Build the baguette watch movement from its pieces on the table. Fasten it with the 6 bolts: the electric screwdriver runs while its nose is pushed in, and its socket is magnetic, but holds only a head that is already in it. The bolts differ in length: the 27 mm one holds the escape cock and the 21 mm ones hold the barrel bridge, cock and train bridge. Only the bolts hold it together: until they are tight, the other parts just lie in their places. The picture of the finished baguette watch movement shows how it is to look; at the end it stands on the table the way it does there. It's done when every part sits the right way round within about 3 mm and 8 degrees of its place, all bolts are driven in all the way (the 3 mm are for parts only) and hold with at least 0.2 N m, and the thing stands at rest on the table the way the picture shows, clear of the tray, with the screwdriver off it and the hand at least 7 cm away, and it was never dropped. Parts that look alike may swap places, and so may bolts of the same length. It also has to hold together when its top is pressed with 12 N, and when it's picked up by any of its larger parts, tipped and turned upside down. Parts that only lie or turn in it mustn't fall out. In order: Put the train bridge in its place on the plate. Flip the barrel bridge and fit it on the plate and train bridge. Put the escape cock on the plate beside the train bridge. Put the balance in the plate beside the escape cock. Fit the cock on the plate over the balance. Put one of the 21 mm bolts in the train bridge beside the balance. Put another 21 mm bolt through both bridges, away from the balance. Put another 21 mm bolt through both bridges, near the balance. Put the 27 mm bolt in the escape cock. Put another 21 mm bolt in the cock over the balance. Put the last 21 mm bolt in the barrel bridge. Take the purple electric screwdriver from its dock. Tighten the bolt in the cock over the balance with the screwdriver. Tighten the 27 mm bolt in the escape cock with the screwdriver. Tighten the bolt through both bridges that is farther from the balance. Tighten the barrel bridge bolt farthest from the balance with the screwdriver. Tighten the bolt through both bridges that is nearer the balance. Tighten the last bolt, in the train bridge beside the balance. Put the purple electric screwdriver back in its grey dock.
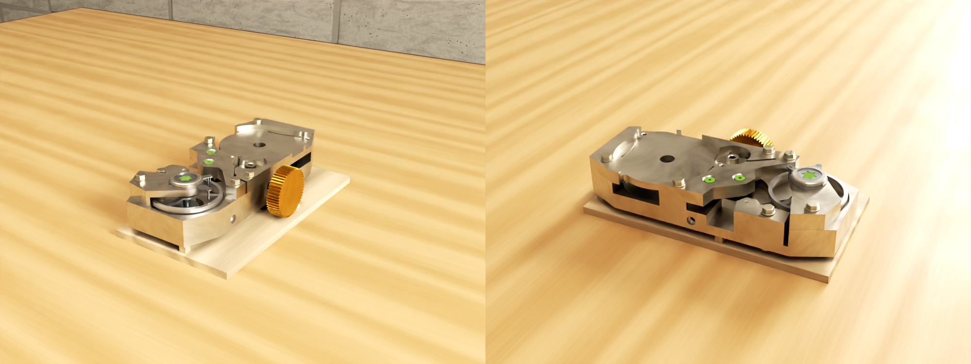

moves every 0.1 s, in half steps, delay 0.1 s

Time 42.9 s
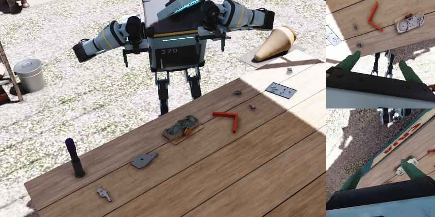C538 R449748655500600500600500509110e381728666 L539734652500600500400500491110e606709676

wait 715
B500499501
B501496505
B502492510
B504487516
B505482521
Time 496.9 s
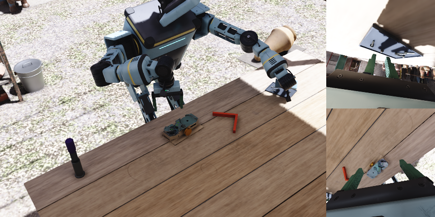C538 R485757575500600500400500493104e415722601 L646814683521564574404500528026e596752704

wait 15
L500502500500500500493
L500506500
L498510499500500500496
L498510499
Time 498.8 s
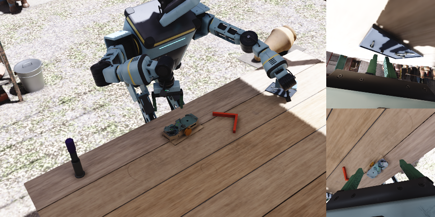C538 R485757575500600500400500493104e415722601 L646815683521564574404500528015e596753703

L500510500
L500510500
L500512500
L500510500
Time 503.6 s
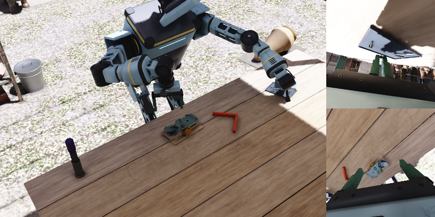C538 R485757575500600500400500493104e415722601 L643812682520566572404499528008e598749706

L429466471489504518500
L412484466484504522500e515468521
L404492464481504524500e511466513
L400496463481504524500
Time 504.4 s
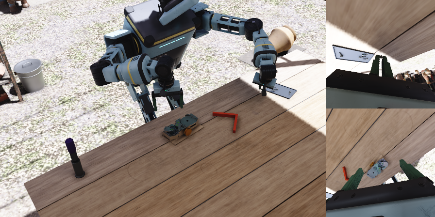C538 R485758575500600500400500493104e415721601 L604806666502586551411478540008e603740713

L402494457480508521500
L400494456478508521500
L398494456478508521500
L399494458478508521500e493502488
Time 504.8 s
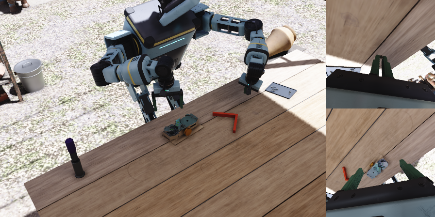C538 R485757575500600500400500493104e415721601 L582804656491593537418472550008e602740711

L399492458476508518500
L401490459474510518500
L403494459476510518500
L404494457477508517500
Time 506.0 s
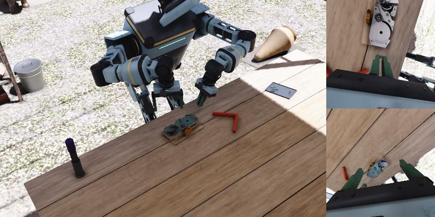C538 R485757575500600500400500493104e415722601 L516797628462591487441487579008e588747694

L405490462473508509500
L410494463473506507500e461510469
L435510474479504507500
L459528483486504505500
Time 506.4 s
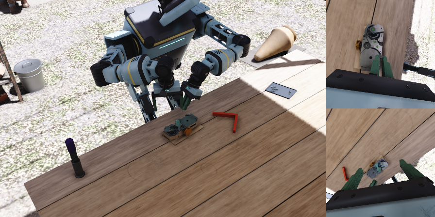C538 R485757575500600500400500493104e415721601 L497797621455585472445499584008e580750687

L484532491
L497528497
L504520499
L502514501
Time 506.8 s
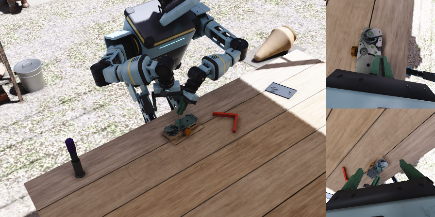C538 R485757575500600500400500493104e415721601 L495803620454584470446500584008e578754687

L502508501
L500506500
hold
hold
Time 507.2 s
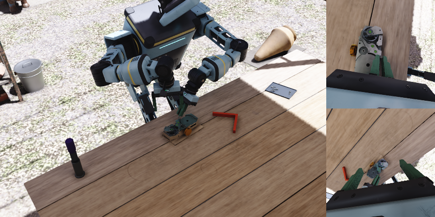C538 R485757575500600500400500493104e415721601 L495804620455584470446500584008e578755687

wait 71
L500502500
L501506498
L501508498502500501500
L499506498
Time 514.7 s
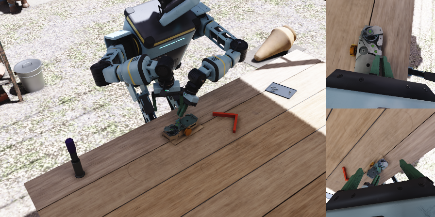C538 R485757575500600500400500493104e415721601 L495805619454584471446500584008e578756687

L498504499502500499500
L498504499
L500504500
L500504500
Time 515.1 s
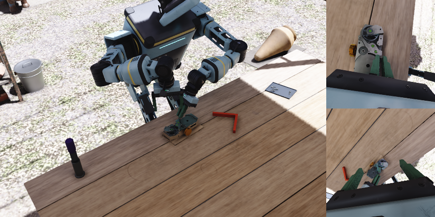C538 R485757575500600500400500493104e415721601 L495806619455585472446499584008e577756687

hold
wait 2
L498500499
hold
hold
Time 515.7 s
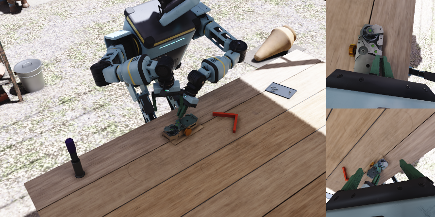C538 R485757575500600500400500493104e415721601 L495806619455585472446499584008e577756687

L501502498
L502502501
L502502501
L500504500
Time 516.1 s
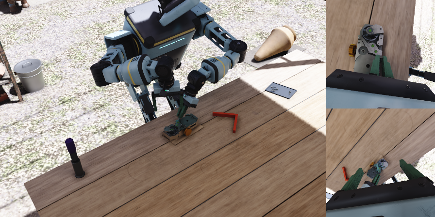C538 R485757575500600500400500493104e415721601 L495807619455585472446499584008e577756687

hold
L500504500
L500504500
L500504500
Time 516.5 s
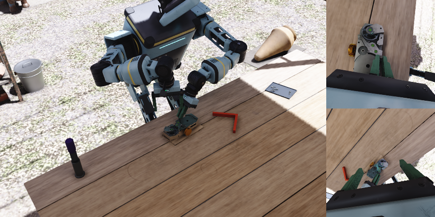C538 R485757575500600500400500493104e415721601 L495808619455585472446499584008e577757687

L500504500
L500504500e502496499
L500504500
hold
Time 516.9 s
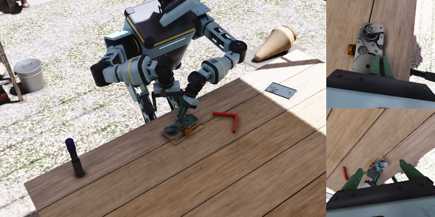C538 R485757575500600500400500493104e415722601 L495809619455585472446499584008e577757686

L500500500
hold
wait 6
L500500500500500500514
L500500500500500500506
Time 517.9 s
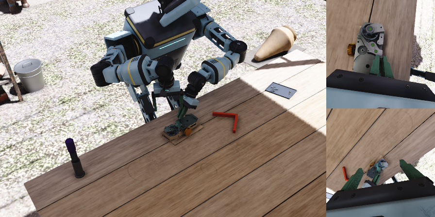C538 R485757575500600500400500493104e415722601 L495809619455585472446499584012e577757686

hold
hold
hold
hold
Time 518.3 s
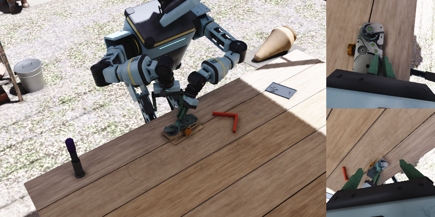C538 R485757575500600500400500493104e415722601 L495809619455585472446499584014e577757686

hold
hold
L502496501
L504486501
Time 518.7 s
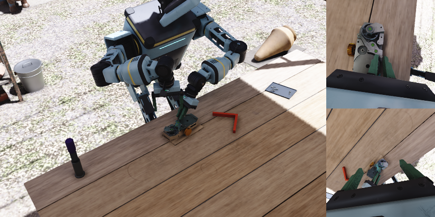C538 R485757575500600500400500493104e415722601 L495808619455585472446499584014e577756686

L507472504500500500505
L509458506
L511456507500500500507
L509466505
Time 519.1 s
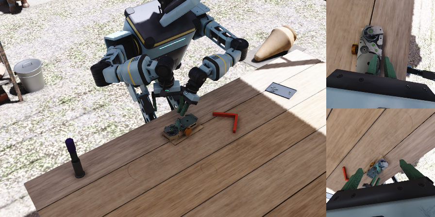C538 R485757575500600500400500493104e415722601 L497800620455585472446499584022e580752687

L505480503
L502492501
hold
L500500500
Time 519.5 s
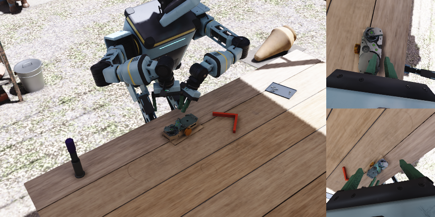C538 R485757575500600500400500493104e415722601 L498798621455585472446499584022e580751688

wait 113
L502500501500498500500
L514500504503492503500
L527502509507484506500
L540504513508476508500e532498527
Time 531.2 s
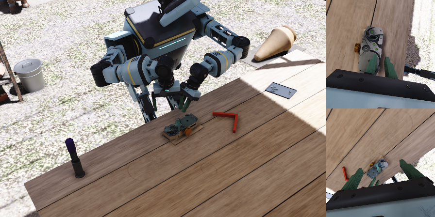C538 R485757575500600500400500493104e415722601 L500798621455585471442497582022e583752690

L550504515510470509500
L555502517511468511500
L555502519513468512500
L553502518513468512500
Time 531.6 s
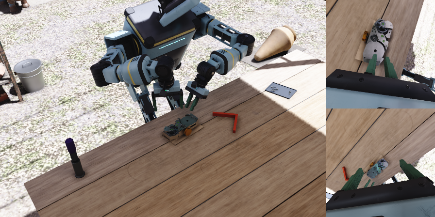C538 R485757575500600500400500493104e415722601 L511798625455583468426486566022e591752698

L551506518511470511500
L552506516511470511500
L552506516511468513500
L551504518511468513500e530500543
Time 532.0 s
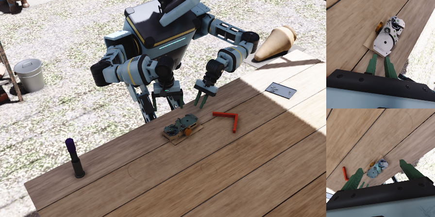C538 R485757575500600500400500493104e415722601 L522799629456582464414474544022e598755708

L553502518513468514504
L553500518513470514500
L555502517511470513500
L555504519511468513497
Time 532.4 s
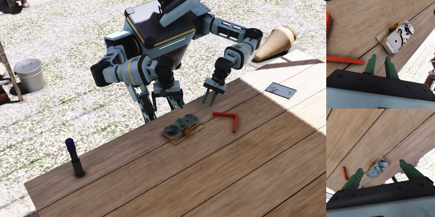C538 R485757575500600500400500493104e415722601 L534800633456581461410461520026e604755718

L555504519513468514500
L553502518513470514500
L551502518510470515500e517496546
L552504516510470515500
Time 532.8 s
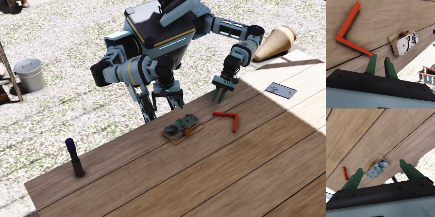C538 R485757575500600500400500493104e415722601 L546800637457580458413451494023e608755729

L552504516510470515500
L554504517510470515500
L554502517510470515500
L553504518512470518500
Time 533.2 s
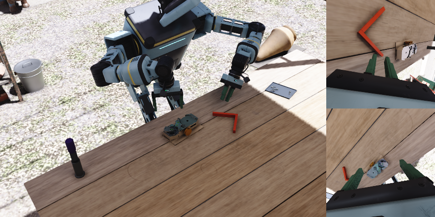C538 R485757575500600500400500493104e415722601 L558801641458578454424442471023e611755739

L552504520512470518504
L555502519510470515500
L553504518510470515497e504490538
L553504518510470517500
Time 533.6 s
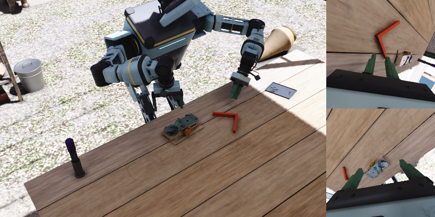C538 R485757575500600500400500493104e415722601 L570802645459577451441437450027e612755748

L554504517509472519500
L555504517511472520500
L554502517512470518500
L554502517510470517500
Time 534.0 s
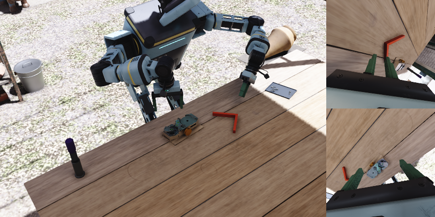C538 R485757575500600500400500493104e415721601 L582803649460575448464435433024e612754755

L554504517509472519500
L554506517509472519500
L551506518509472519500
L551504518509472519500
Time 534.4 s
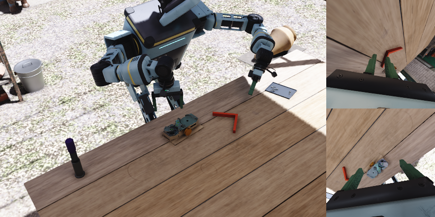C538 R485757575500600500400500493104e415721601 L594804653461574445489437423024e612754761

L553504518511472520504
L554504517511472520500e500492515
L554504517509472521500
L555504517509472521500
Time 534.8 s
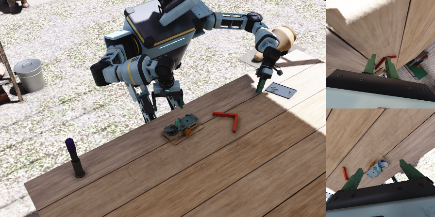C538 R485757575500600500400500493104e415722601 L605804657462572442516443419028e612753764

L553504518509472521500
L551504518509472521500
L553502518509472521500
L553500518509472521503
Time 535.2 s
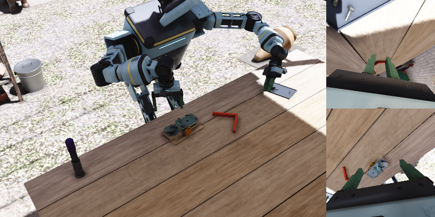C538 R485757575500600500400500493104e415722601 L617805661463570439542454422028e611753766

L553502518511474522500
L553504518511474522495
L553504518508474523500
L554504521508472523500e501496496
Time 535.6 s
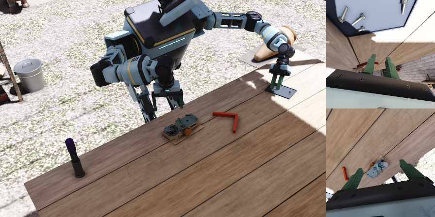C538 R485757575500600500400500493104e415722601 L629806665464568436564468430026e611754766

L552504520508474523500
L554504517508474523500
L554506517508474523500
L554506517508474523500
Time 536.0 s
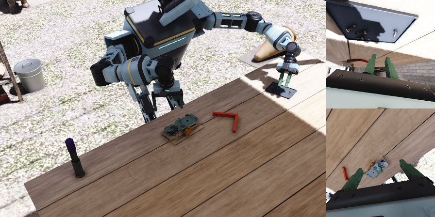C538 R485757575500600500400500493104e415721601 L641807669465566433581486443026e611754764

L552510516509476521500
L534526511507484514500
L515538506502492507500
L504534501
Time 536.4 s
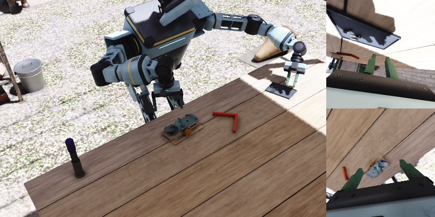C538 R485757575500600500400500493104e415721601 L650811673466565432590500456026e611757759

L502520499
hold
L500502500
hold
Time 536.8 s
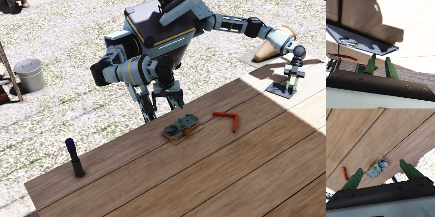C538 R485757575500600500400500493104e415721601 L650815672466564431590500456026e611759758

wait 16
L500500500500500500495
L500504500500502500500
L502506501500504500492
L502508501500504500500
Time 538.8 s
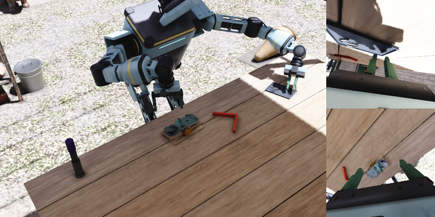C538 R485757575500600500400500493104e415721601 L650815673465564432589500455016e611759756

L502510501
L500510500501502498500
L500510500
L499508502500502500500
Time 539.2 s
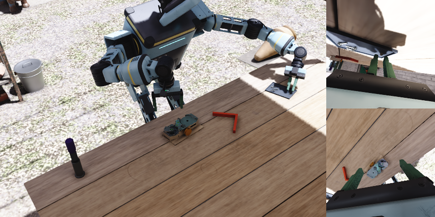C538 R485757575500600500400500493104e415721601 L650817673465565432588500453016e611760755

L499508502500502500503
L500508500500500500500
L499506498500500500496
L498504499
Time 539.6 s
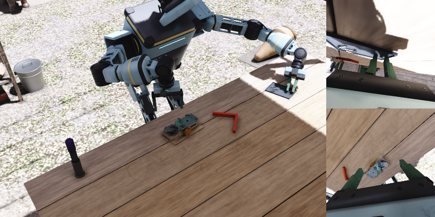C538 R485757575500600500400500493104e415721601 L650819673464564432588500453019e610761754

L500506500
L500500500
hold
hold
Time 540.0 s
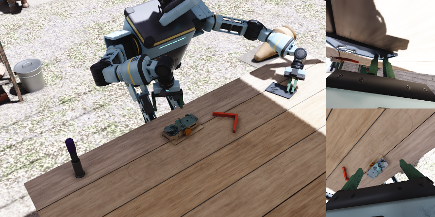C538 R485757575500600500400500493104e415721601 L650819673464564433588500453014e610761754

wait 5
L500500500500500500486
hold
hold
hold
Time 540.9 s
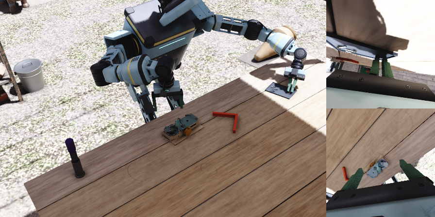C538 R485757575500600500400500493104e415721601 L650819673464565433588500453008e610761754

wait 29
L500498500
L500484500
L498470499
L483458493498504493500
L465452484495512486500
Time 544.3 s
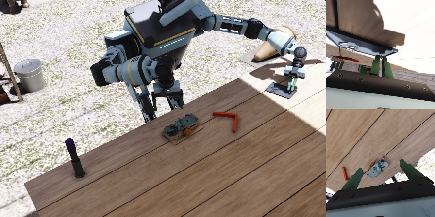C538 R485757575500600500400500493104e415721601 L650814672464565433588499452008e611758758

L448462478493518479500
L439480471490520477500
L436492468490522475500
L436496470490522475500
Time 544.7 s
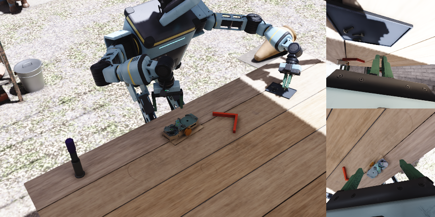C538 R485757575500600500400500493104e415721601 L638808667466567433579482442008e611755765

L436496470490522475500
L436492470490522475500e501490504
L436492470490524475500
L436492470493524473500
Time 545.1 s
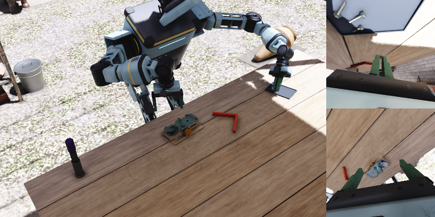C538 R485757575500600500400500493104e415721601 L624806660468568434563463431008e611754766

L434494468492522475500
L435492466492522475500
L434494468492524475500
L434494468492524475500
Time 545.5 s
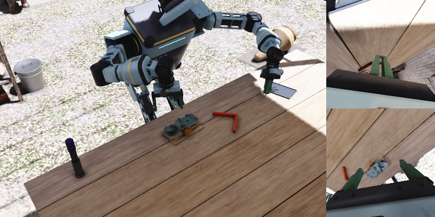C538 R485757575500600500400500493104e415721601 L609805653471571436541448425008e611754763

L434494468492524475500e505494474
L434494468493524473500
L434494470495524474500
L434496470494524476500
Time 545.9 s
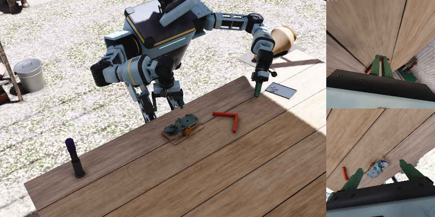C538 R485757575500600500400500493104e415722601 L594803646473573437515438423008e612753756

L436498470494524476500
L437496471494524476500
L437494473494524476500
L436494475494524476500e496496453
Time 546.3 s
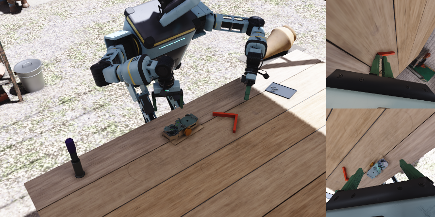C538 R485757575500600500400500493104e415722601 L580802639476575438488435425008e612754747

L437496471494524476500
L437494466494526476500
L434494468494526476500
L436490468494524476500e486492438
